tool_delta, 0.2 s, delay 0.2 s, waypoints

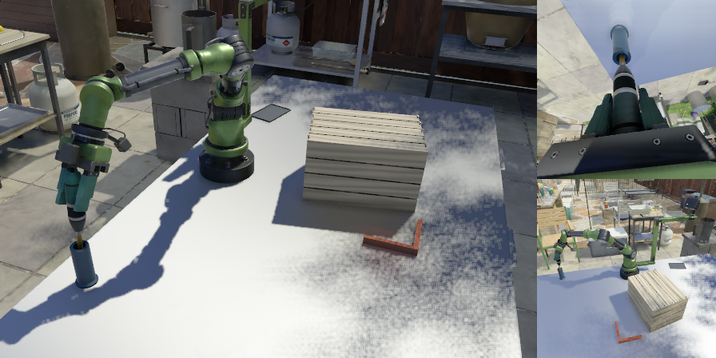R -372 539 789, -23 86 -44, 89 0 -46, 39. Camera 745, 2 51 86, 100 -3 0

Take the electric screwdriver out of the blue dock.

R497500461500489500461
